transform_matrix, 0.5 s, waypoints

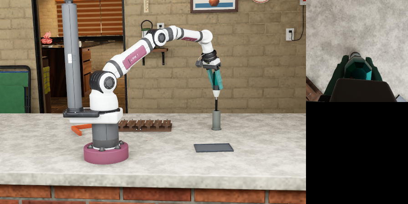R 444 -440 208, 24 -24 -94, -71 -70 0, 33. Camera -1460 -347 487, 98 11 -18, 11 -99 -2
matrix: 0.659 -0.713 0.241 0.444 -0.670 -0.702 -0.244 -0.440 0.343 -0.001 -0.939 0.208; gripper: 0.033

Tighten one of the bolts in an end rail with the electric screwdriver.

matrix: 0.758 -0.589 0.281 0.446 -0.552 -0.808 -0.204 -0.371 0.347 -0.001 -0.938 0.241; gripper: 0.000
